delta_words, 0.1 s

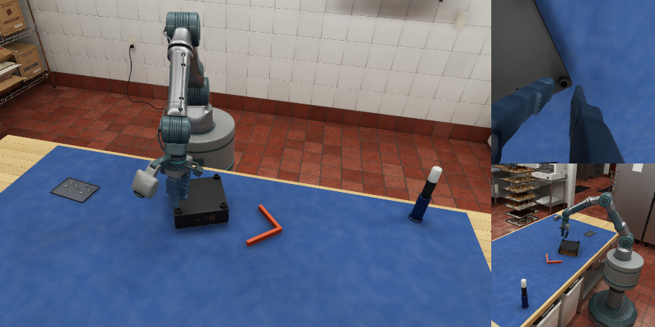R -195 761 820, -7 99 -13, -45 -15 -88, 30. Base. Camera 884, 2 59 81, 100 -3 0

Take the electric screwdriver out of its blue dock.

R up 7 away 1 tipaway 0 B500500500
